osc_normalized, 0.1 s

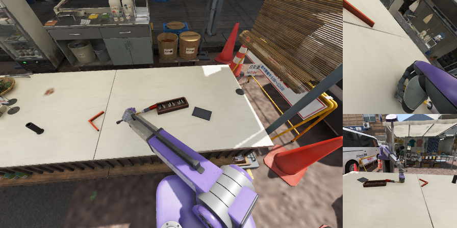R 675 434 756, 13 -6 -99, 95 29 11, 0, tips 18 43 103, 20 54 102, 7 33 74, -8 29 67, -17 31 60. Base. Head -5 54. Camera 29 166 1653, 59 -5 -81, -9 -100 0

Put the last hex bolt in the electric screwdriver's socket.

[0.000, -0.002, 0.001, -0.035, 0.001, 0.002, 1.00, 0.000, 0.000, 0.000, 0.000, 0.000, 0.000, 0.000, 0.000, 0.000, 0.000, 0.000, 0.000, 0.000, 0.000, 0.000, 0.000, 0.000, 0.000, 0.000, 0.000]
